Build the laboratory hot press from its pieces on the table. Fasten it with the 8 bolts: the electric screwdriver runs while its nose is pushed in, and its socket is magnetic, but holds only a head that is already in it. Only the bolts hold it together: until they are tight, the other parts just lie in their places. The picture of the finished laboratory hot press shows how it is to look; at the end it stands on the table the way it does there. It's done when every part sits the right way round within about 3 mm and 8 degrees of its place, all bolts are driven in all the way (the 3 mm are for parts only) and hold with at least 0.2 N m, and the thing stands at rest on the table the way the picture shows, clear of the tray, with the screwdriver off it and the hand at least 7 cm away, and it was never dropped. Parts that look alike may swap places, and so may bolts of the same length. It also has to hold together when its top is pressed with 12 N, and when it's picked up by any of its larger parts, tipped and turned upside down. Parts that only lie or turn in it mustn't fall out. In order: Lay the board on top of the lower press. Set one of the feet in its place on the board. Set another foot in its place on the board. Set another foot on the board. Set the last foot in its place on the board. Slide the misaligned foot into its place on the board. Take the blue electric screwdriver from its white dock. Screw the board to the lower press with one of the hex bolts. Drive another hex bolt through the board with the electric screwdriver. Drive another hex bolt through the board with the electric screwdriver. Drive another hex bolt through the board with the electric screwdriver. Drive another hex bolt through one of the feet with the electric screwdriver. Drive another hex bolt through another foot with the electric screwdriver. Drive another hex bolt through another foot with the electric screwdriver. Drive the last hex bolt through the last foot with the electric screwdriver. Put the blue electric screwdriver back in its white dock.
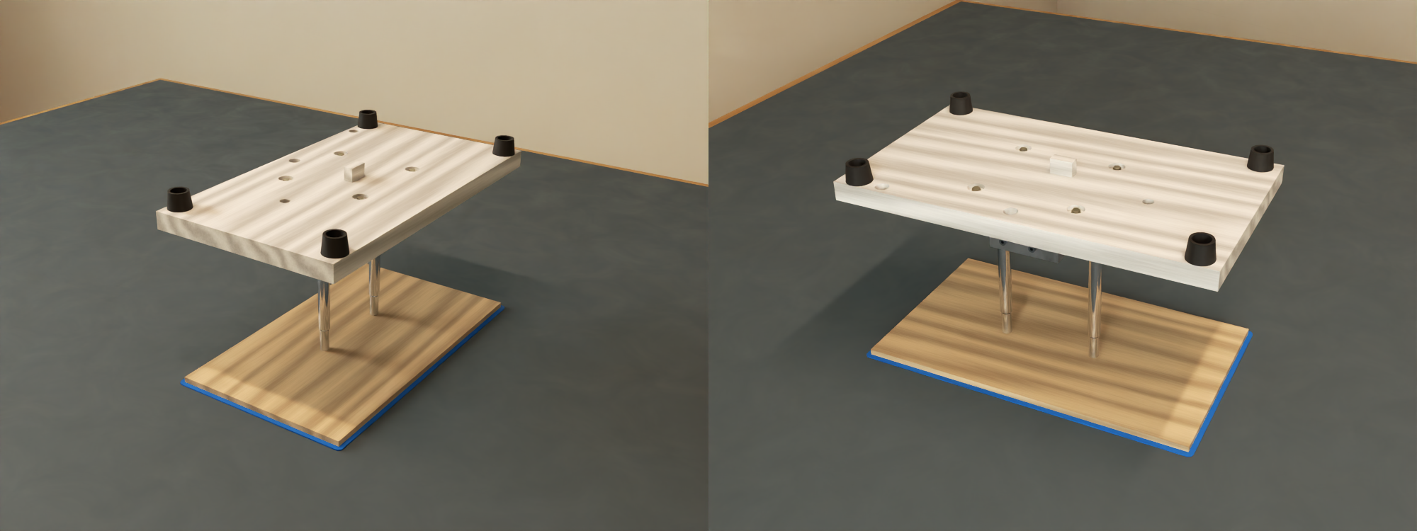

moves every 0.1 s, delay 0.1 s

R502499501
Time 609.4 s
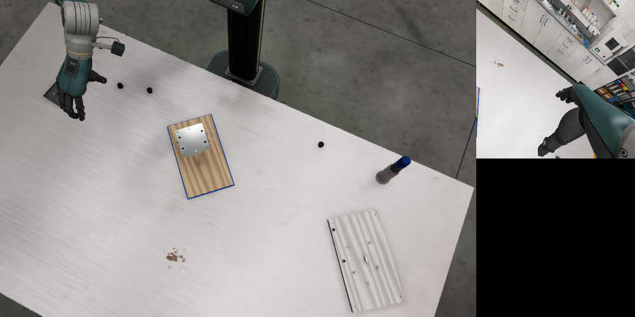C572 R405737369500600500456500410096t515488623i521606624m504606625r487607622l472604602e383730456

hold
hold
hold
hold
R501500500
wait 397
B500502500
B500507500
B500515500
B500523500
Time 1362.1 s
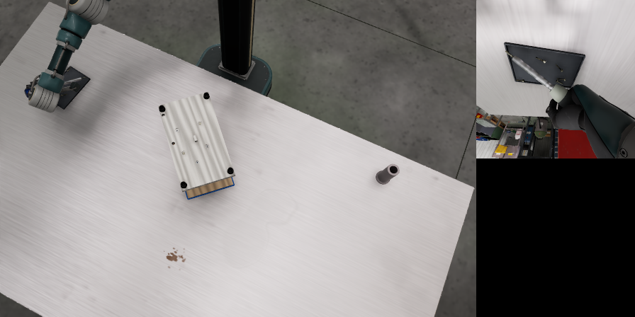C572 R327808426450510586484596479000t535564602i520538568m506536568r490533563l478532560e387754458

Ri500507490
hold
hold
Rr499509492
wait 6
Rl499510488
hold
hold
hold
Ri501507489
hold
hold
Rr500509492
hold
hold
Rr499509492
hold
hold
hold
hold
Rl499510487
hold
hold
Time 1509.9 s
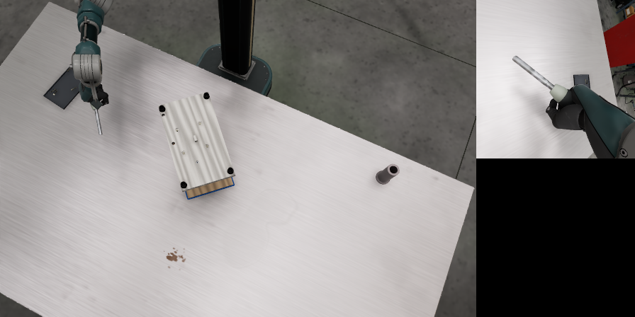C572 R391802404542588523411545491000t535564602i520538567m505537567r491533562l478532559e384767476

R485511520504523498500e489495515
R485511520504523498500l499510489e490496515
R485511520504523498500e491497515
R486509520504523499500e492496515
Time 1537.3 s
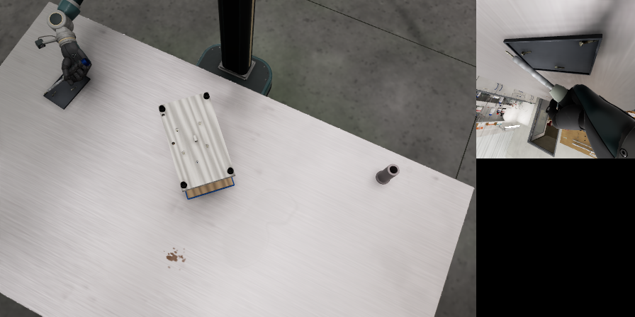C572 R361800417516462409539587471000t535564602i520538567m505537567r491533562l478532559e389775535

hold
hold
hold
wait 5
Ri500507491
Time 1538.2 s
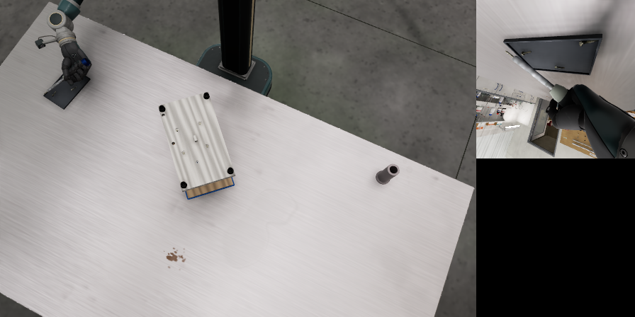C572 R361800417516462409539587471000t535564602i520538567m505537567r491533562l478532559e389775535

hold
Rm500507493
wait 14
Rl499510488
hold
hold
Rl499510489
hold
hold
hold
Ri501506490
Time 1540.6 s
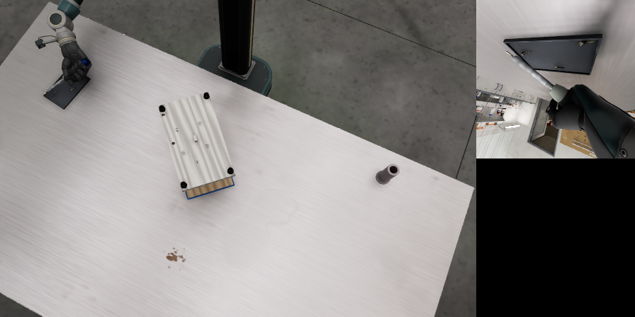C572 R361800417516462409539587471000t535564602i520538567m505537567r491533562l478532559e389775535

Rl500510489
hold
hold
hold
Rm500508494
hold
hold
hold
hold
hold
Ri500507491
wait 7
Rl500510490
Rr499508492
hold
hold
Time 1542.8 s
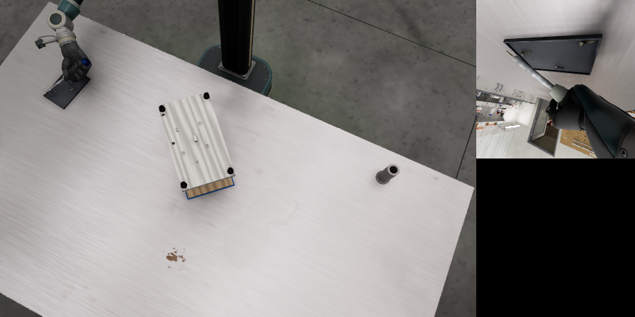C572 R361800417516462409539587471000t535564602i520538567m506537567r491533562l478532559e389775535

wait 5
R504499497500499503500r499508493
R508499493499498507500i501506491
R512499487498496512500
R516499482497495517500m500507493
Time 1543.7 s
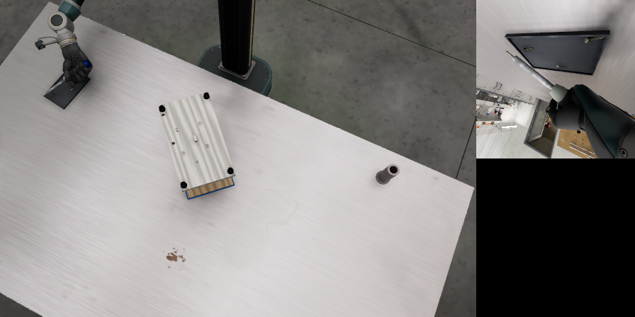C572 R364800414522462410532590470000t535564602i520538567m506537567r491533562l478532559e389776533

R520499477496494520500e498504484
R523500474495493522500
R524499474495492523500
R523498475495492523500
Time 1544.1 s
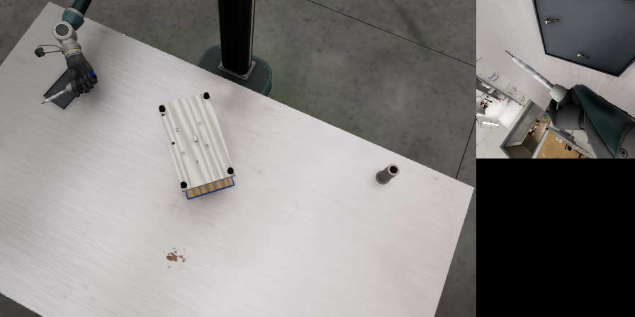C572 R373801404542466416507594465000t535564602i520538567m506537567r491533562l478532559e389778526

R523496475495491523500
R523496475495491522500
R523497475495492522500
R524498476495492521500
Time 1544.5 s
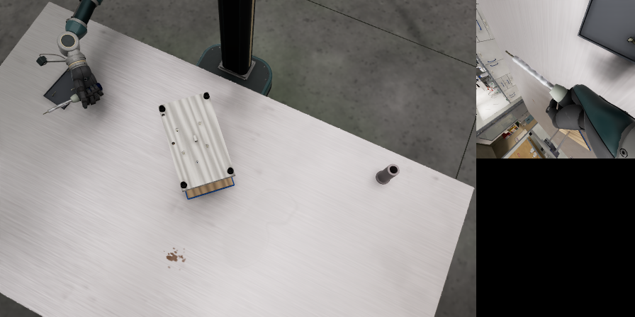C572 R383800393562476425483589457000t535564602i520538567m506537567r491533562l478532559e389780517

R523497476495491521500l499510489
R523497476494491521500
R522497477494491522500
R522498478494491522500
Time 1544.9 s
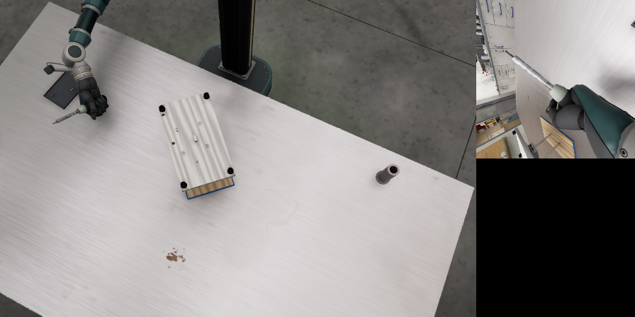C572 R393800383576491436464576446000t535564602i520538567m506537567r491533562l478532559e389781508

R521497479493491521500
R521497479493491521500
R521496479493491521500
R521496479493491522500e499497479
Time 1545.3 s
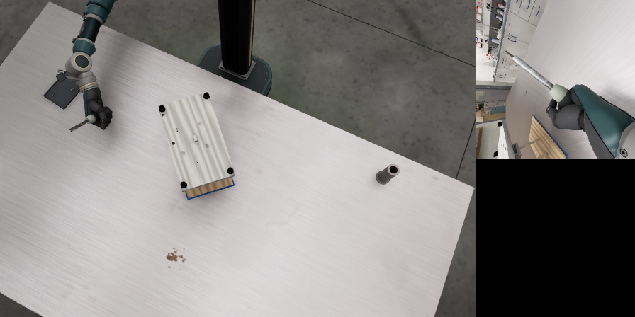C572 R401800375584509447452557434000t535564602i520538567m506537567r491533562l478532559e390781498

R520496480492491522500m499508494
R519494479492490522500i500506491
R520493479492490522500
R521492479492490523500l500510489
